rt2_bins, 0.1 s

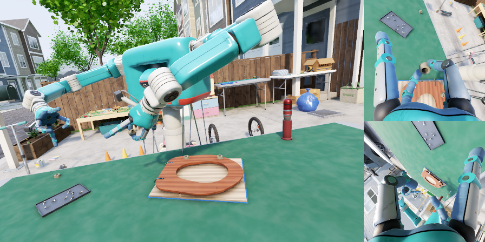R 509 -162 214, 0 82 -57, -100 -3 -4, 38, tips 0 -26 111, 94 0 110, 0 25 111, -96 0 109. L 427 196 213, 0 -76 -65, -20 -63 75, 19, tips 0 16 123, 85 0 117, 0 -16 123, -83 0 118. Base. Camera 791 682 382, -76 -60 -25, -59 80 -12

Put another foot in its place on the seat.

0 130 122 119 112 124 133 178 128 128 128 128 128 128 128 128 128 128 128 128 122 144 121 142 123 120 247 128 128 128 128 128 128 128 128 128 128 128 128 128 128 128
